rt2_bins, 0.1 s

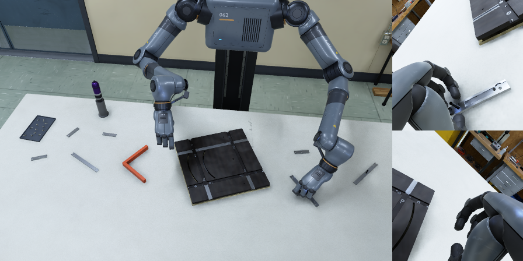R 570 -229 143, 1 0 -100, 99 16 1, 9, tips 17 28 107, 26 65 109, 6 44 75, -13 40 67. L 629 300 -1, 0 0 -100, -70 72 0, 12, tips 18 -27 108, 26 -66 109, 6 -44 75, -13 -40 67. Base. Camera 1376 -25 1087, -68 -9 -73, -12 99 0

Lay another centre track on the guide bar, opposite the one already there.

0 128 128 128 128 128 128 230 128 128 128 128 128 128 128 128 128 128 128 128 128 128 128 128 128 128 232 128 125 128 128 132 128 128 128 128 128 128 128 128 128 128
